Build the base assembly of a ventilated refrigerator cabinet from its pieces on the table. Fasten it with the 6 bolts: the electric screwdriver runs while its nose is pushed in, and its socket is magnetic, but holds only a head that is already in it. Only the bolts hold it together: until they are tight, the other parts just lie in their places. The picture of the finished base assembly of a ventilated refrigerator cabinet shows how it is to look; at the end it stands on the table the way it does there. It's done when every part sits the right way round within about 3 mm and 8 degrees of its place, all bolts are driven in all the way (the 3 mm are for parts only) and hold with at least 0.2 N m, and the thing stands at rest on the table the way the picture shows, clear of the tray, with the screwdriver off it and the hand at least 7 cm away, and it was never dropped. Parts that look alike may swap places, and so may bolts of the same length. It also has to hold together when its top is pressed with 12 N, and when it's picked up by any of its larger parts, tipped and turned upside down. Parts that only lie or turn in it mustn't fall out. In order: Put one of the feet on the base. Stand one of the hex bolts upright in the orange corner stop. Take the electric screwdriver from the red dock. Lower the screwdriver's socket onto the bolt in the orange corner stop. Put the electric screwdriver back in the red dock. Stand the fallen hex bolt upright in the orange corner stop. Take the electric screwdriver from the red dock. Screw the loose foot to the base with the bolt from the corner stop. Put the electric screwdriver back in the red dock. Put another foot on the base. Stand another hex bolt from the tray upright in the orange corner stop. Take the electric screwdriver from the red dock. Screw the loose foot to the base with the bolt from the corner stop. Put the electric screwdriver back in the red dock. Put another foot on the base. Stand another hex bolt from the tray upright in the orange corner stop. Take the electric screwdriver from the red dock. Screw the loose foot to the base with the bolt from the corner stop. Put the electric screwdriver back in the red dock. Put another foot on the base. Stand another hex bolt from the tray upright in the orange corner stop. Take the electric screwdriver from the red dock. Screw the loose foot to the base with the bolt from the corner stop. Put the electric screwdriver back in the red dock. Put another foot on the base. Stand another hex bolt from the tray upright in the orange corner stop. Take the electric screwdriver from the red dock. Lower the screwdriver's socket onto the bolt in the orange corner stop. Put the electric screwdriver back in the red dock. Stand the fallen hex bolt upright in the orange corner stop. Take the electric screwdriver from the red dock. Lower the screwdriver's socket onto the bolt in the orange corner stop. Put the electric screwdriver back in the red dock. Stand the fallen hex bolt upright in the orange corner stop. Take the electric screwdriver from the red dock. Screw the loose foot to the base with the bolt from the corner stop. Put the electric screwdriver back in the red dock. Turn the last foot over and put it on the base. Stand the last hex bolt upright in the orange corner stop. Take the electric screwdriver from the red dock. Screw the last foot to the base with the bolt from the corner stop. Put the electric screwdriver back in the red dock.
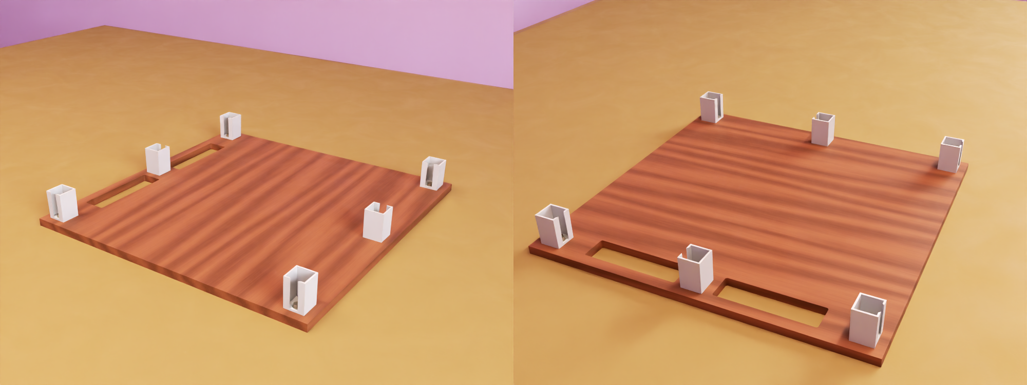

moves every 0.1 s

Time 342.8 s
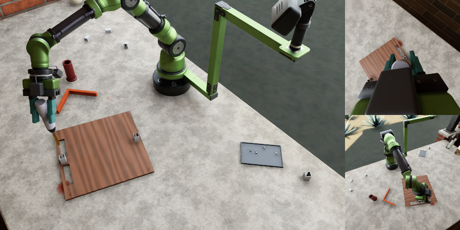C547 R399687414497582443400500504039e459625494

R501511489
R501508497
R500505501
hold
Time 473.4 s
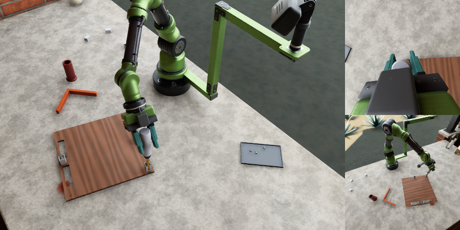C547 R479703401526582449411500454039e477617496

R497499503497500498500
R494498505495500496500
R492499508494500494500e492500509
R491499509493500493500
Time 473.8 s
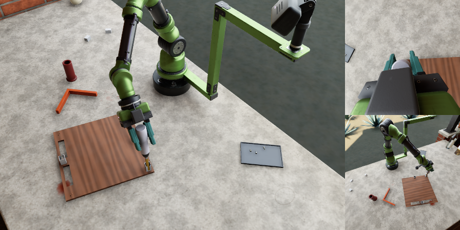C547 R476703404533575442411503454039e474617499

R491499510493500494500
R491500510494500494500
R491500509495500494500
R493501508496500495500
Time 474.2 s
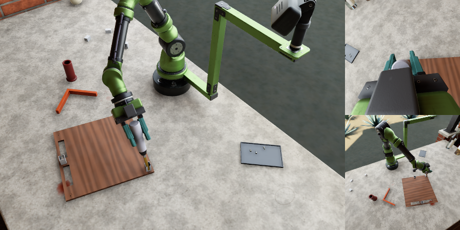C547 R472703408540564435412507453039e468618504

R494501507497500497500
R495501506497500497500
R495501505498500497500
R496501504499500499500
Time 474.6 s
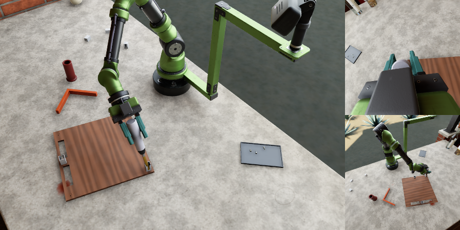C547 R470703410543559432412509453039e464619506

R497501503499500499500
hold
R498501502
R498500502
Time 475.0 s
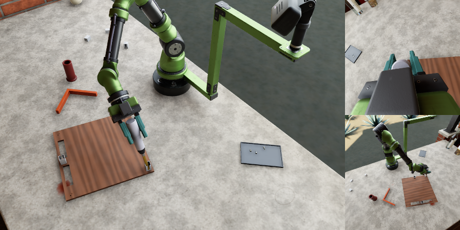C547 R470703410543559432412509453039e464619506

hold
R497499502
hold
R498497501500500500500
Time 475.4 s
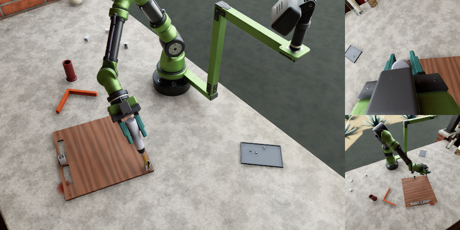C547 R470703411543559432412509453039e464619506

R500495499501500501500
hold
hold
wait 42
R499498500
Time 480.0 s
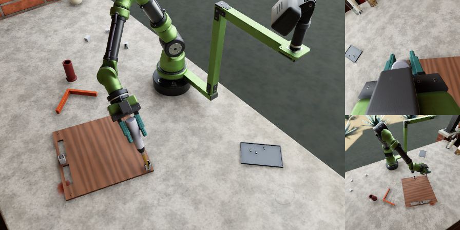C547 R470702410543560432412509453039e465618506

R499496501
R498493502
R497488503
R495483504
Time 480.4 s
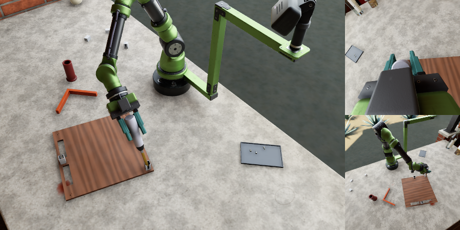C547 R469699411543560432412509453039e467617507

R492480507500501501500
R488479510500502501500
R482480516501502501500
R474481521502504501500
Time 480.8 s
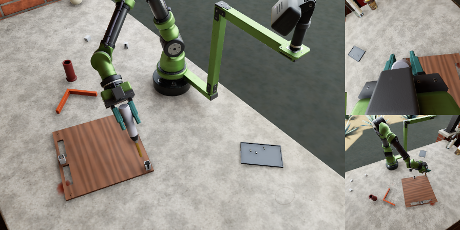C547 R464690416540561432411508455039e474614512

R467483527503506502500
R463484531504506502500
R461486533504506502500
R462487534504507502500
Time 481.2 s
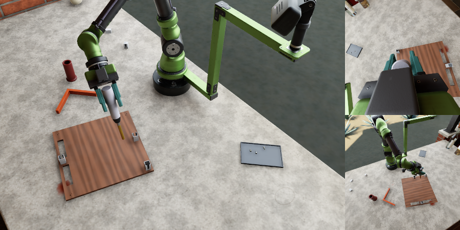C547 R448683429532566432407508464039e481612516

R462487535504507502500
R463487536504507502500
R464488538503507502500
R465489539503507502500
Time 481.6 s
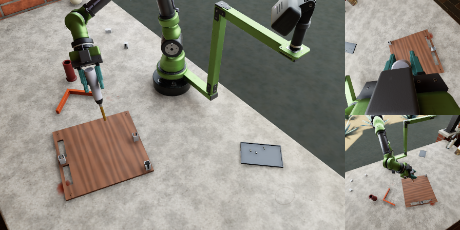C547 R433678445523570433404507474039e483611518

R465491540503507502500
R466492540504507502500
R467494541504507501500
R468495542503507501500
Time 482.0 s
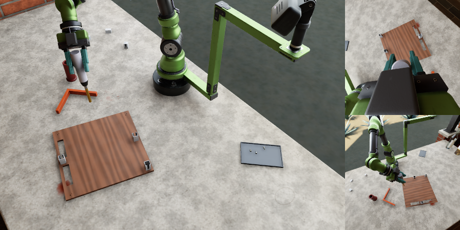C547 R418674462514574435401505485039e482612521

R468496543503507501500
R469497544503508502500
R470499544503508502500
R471500545503508501500
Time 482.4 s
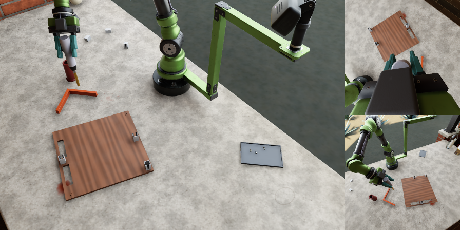C547 R404673481505577437400504497039e477613524

R472501545502508501500
R473502546502508501500
R475504547503507501500e483506506
R476505547503508502500
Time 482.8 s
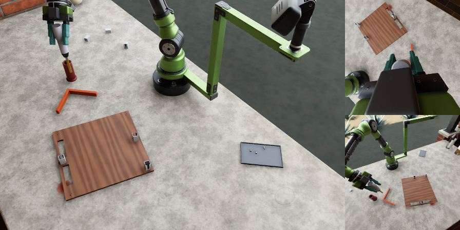C547 R392675502497580440400502509039e470615528

R477506545502508502500
R480507543501507501500e483508506
R485507536501506501500
R489506525501505501500
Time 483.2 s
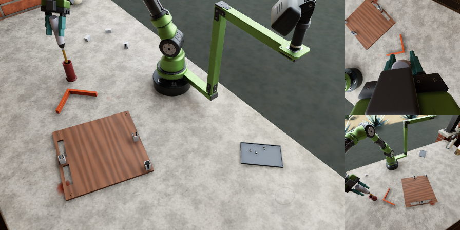C547 R383678520489581442402500519039e463618531

R493506516
R497504507
R499502502
R500500500
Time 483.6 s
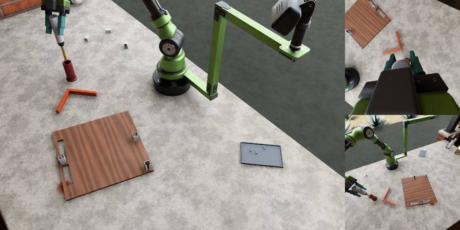C547 R381680524487581443402500521039e461620532

hold
hold
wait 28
R500502500501500500500
R500506500
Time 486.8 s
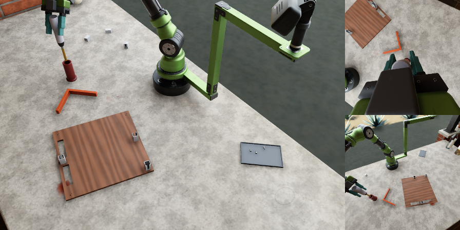C547 R382680524487581443402500521039e461620532

R500512500
R500520500
R499526500
R499529500
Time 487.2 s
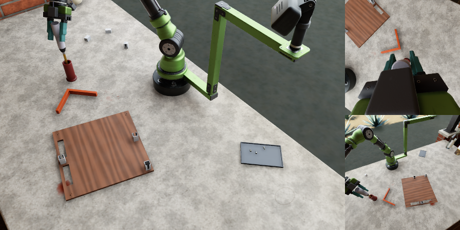C547 R381688524487581443402500521039e459621533

R500528500
R501525501
R501519501
R500514501
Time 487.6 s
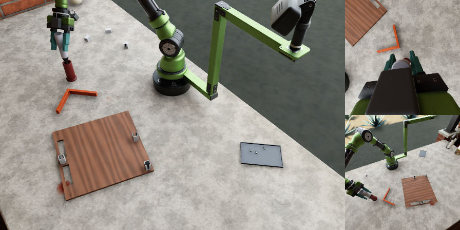C547 R381700524487581443402500521039e456622534

R500510500
R500508500
R500506500
R500504500
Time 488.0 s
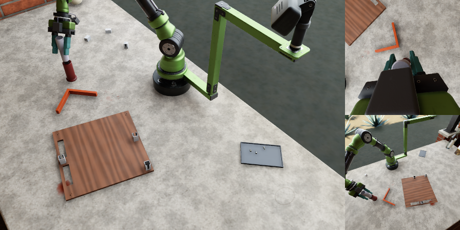C547 R381704524487581443402500521039e455623534

hold
R500500500
R500499500500500500500
hold
hold
R500500500500500500523
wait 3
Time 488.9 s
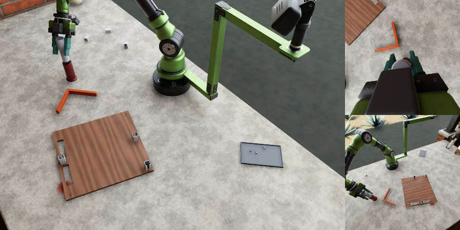C547 R381704524488582444402500521039e455624534

hold
hold
hold
hold
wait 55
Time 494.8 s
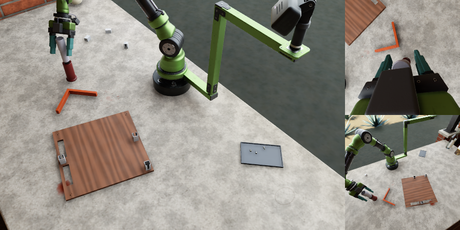C547 R381704524488582443402500521062e455624534

R500499502
R501498506
R503496512e499500498
R504492519
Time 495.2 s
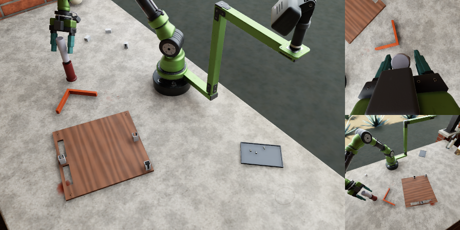C547 R382703528488582443402500521062e455624534

R505489525500501499476e500500502
R506489530500503498500e499501502
R505491529501506496500
R504494526502510494500
